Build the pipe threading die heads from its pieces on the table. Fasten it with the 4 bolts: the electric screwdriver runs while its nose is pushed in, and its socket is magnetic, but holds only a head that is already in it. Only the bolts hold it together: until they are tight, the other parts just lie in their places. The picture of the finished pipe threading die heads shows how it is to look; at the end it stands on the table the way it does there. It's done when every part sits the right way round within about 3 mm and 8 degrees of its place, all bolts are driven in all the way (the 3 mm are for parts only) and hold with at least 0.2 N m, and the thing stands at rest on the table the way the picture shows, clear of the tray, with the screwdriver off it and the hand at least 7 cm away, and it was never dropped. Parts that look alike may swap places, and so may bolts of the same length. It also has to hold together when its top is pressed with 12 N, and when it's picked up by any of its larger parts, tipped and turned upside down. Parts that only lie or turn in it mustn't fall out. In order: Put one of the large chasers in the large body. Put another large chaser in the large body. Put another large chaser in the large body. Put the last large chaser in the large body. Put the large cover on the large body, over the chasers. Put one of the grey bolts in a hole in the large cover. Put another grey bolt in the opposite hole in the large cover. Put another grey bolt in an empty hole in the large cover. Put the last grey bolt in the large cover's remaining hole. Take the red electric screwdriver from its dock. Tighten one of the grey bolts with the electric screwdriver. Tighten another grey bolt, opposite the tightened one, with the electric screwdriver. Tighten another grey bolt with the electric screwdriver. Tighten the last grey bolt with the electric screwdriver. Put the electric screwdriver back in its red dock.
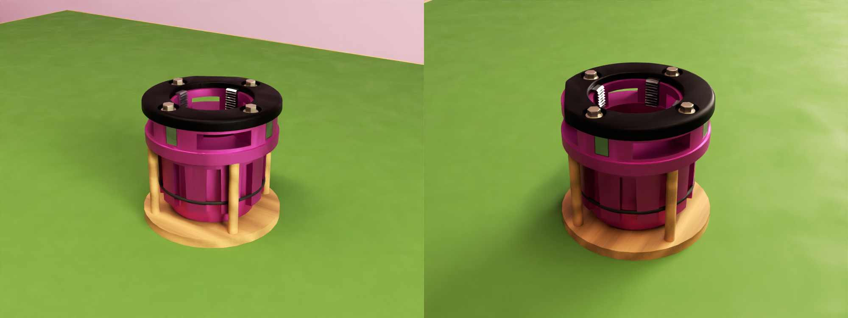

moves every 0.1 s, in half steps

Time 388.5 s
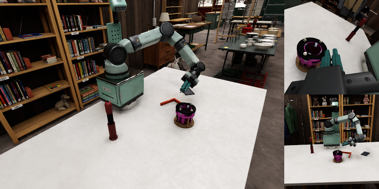C529 R559611456441529425423451541008e539540527

R479516454435534452500
R481522460440526463500
R486524471454518478500
R492522481472510490500
R497516492488504496500
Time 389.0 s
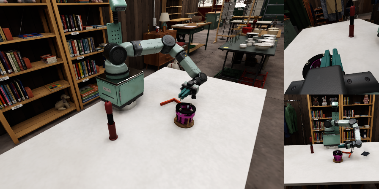C529 R555616447432513428427498569008e542559526

R498512497
R500506500500500500500
hold
hold
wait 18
R500502500
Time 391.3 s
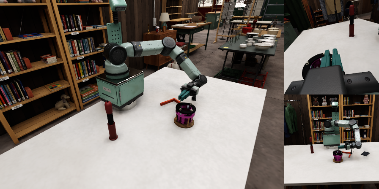C529 R555618447431512428428500569008e542560525

R501506497
R501510497
R499510498
R498510501
R500510500
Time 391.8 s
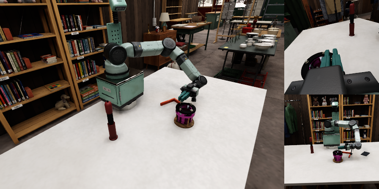C529 R555620446431512428428500569008e543562525

R500508500
R500508500
R500510500
R499510498
R500510500
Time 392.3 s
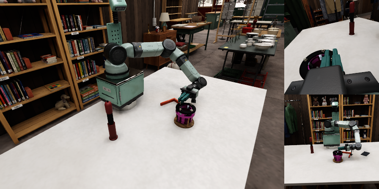C529 R555622446431512428428500569008e543564524

R500510500
R500508500
R500500500
hold
hold
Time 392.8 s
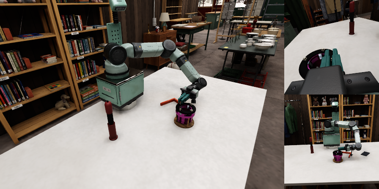C529 R555623447431512428428500569008e543565524

hold
hold
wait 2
R499500498500500500514
R499500498500500500510
hold
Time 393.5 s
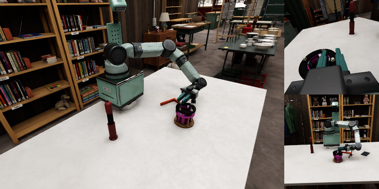C529 R555623446431512428428500569021e543564524

hold
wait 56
R500496500
R500492500
R500478500500500500540
R500460500500500500540
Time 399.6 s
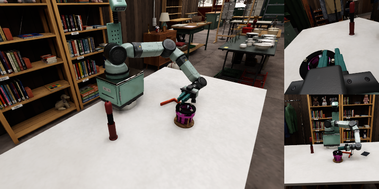C529 R555621446431512428428500569018e543563524

R492438496504502499540
R478422486513506498533
R463414474525508498500
R451418463537510497500
R437422455545512499500
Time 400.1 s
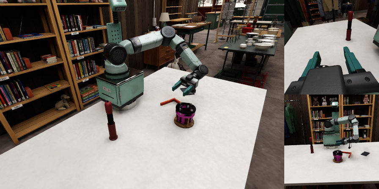C529 R548602441428525435431489572062e541540523

R427434452549512499500
R422446451553510496500
R415450448557508491500
R413460452554504488500
R408466451555504485500
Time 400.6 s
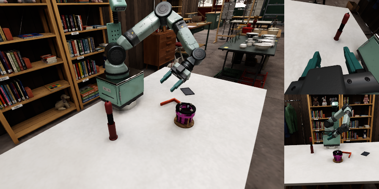C529 R527588429427554459435460564062e531506504

R405474455553500482500
R406478456549498477500
R403482459547496474500
R401486460542494470500
R400490465537490466500
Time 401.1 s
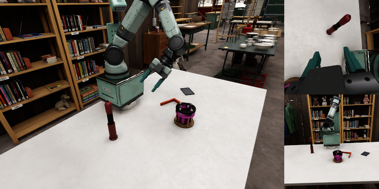C529 R503583418442580487423452542062e509483481

R402494469532488465500
R398496469527486461500
R399500474521484460500
R398504476516484458500
R403510480510484460500
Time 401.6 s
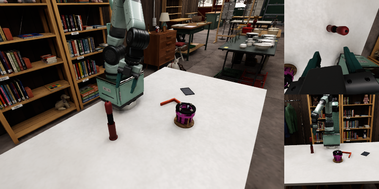C529 R479582411470596500407471524062e481473470

R410516483502484463500
R426524486498484468500
R444528491497488478500
R462528494498492487500
R481524496497496492500
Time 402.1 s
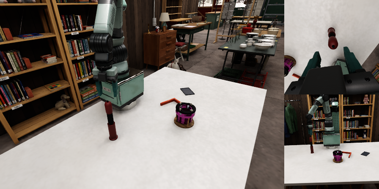C529 R459588408499600500401499512062e471472465

R492516498
R497508499
hold
hold
hold
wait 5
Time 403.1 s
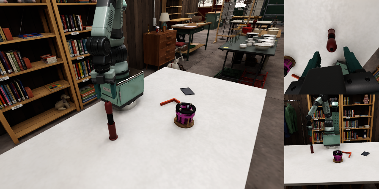C529 R458591407500600499401500512062e471473463

hold
R500502500500500500490
R500508500
R500518500
R500536500
R498552501
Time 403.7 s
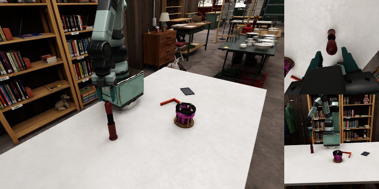C529 R458596407500600499401500511052e473474459

R498566501
R500570500
R500562500
R500550500
R500534500
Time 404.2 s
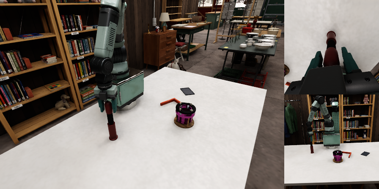C529 R458611407500600499401500512052e475480445

R500520500
hold
R500502500
hold
R500500500500498500460
R500500500500498500460
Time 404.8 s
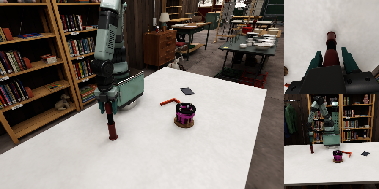C529 R458613407500600499401500511052e475482442

R500500500500500500460
R500500500500500500460
R500500500500500500465
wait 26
R500498500
R500490500
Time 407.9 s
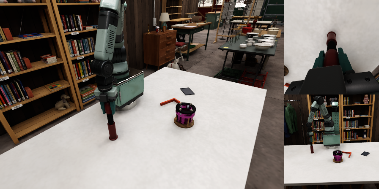C529 R458613407500600499401500511035e474482442

R500478500
R500458500
R500436500
R500418500
R500408500
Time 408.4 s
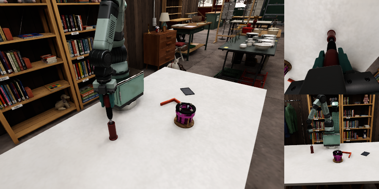C529 R458600407500600499401500511035e474476454

R501410502
R507412500
R534426504
R565438505
R591458507
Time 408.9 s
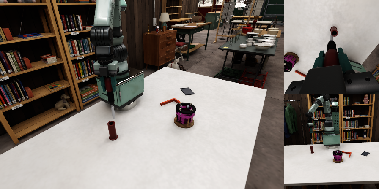C529 R465581408500600499401500511035e466470472

R605470510
R611482513
R611486515
R613490519
R610492521
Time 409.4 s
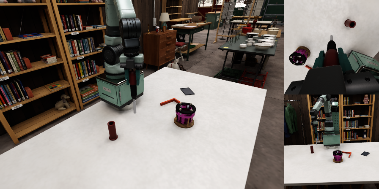C529 R493575411500600499401500511035e469470475

R612494524
R611494527
R608498529
R606500530
R607500535e557514506
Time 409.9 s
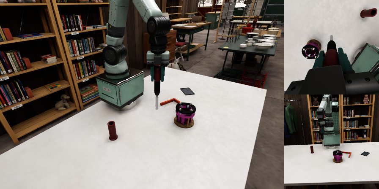C529 R521575418500600499401500511035e480472474

R604500537
R600502539
R596506540
R581510535
R568516530
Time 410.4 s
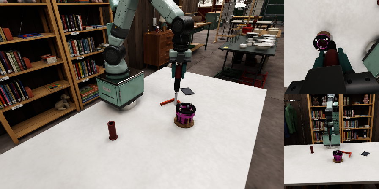C529 R546576428500600499401500511035e494476476

R548518521
R529518515
R513512506
R504508502
hold
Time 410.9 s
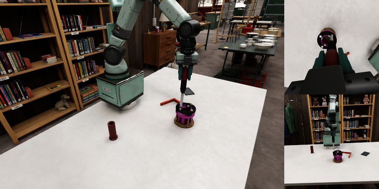C529 R553581431500600499401501511035e500479477

hold
hold
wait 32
R499502503
R497504507
R497506507
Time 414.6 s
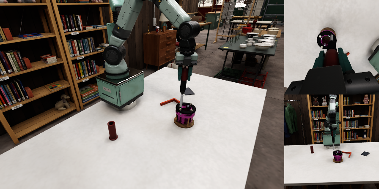C529 R553581432500600499401501511035e500479477

R499504503
hold
R500502500
R500504500
R500506500
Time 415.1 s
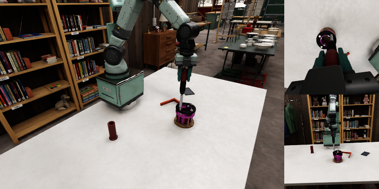C529 R552583432500600499401501511035e500479477

R500504500
R500502500
R500502500
R500504500
R500504500
